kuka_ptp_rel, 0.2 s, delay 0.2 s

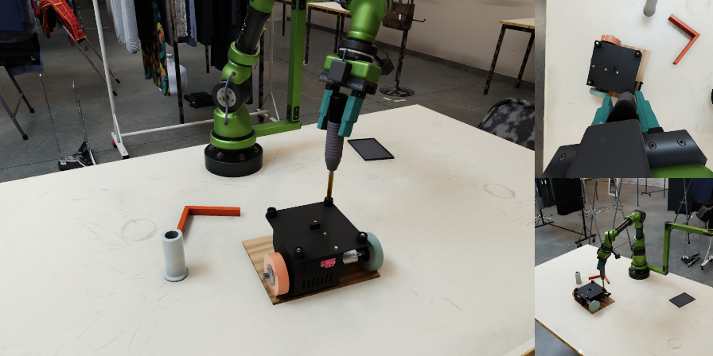R joints -45 17 -39 88 -164 -89 -71, 423 25 268, 12 -33 -94, -96 -29 -2, 38. Camera 999 -427 557, -77 42 -49, 47 88 2

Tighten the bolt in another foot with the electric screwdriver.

GRIP(28.4)
